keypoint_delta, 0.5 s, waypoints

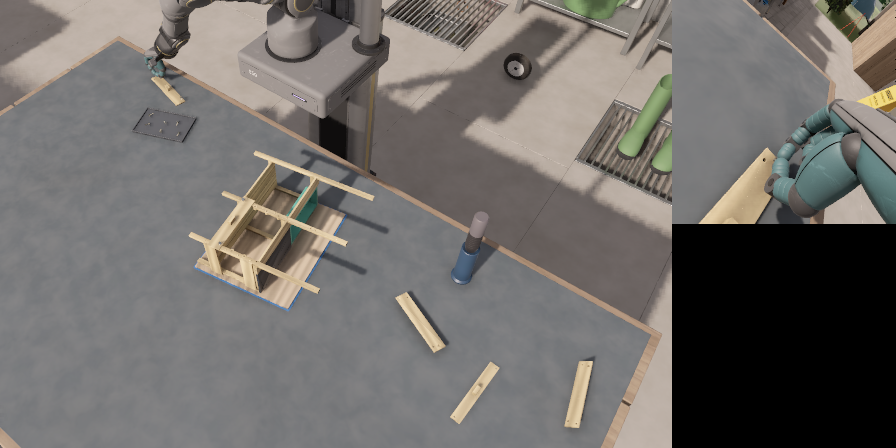R -509 1126 1357, -6 100 -7, -74 0 68, 0, tips 15 34 90, 16 46 91, 6 37 54. Base. Camera 1138, 1 81 59, 100 -1 0

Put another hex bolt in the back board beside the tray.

R493497501509500496507501493t500502499i501497498m500500501 B500500500
